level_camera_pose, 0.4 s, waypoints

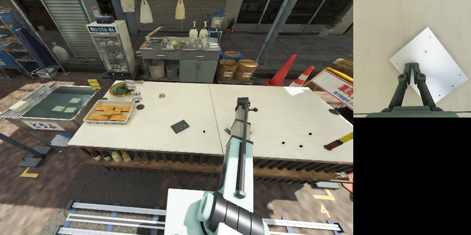R 565 780 654, 35 93 -2, -7 0 -100, 6. Base. Head 3 48. Camera 858, 0 75 67, 100 0 0
R641695413535593498493500400006 B500500500 E500500

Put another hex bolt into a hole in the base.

R641696413536593498494500400006
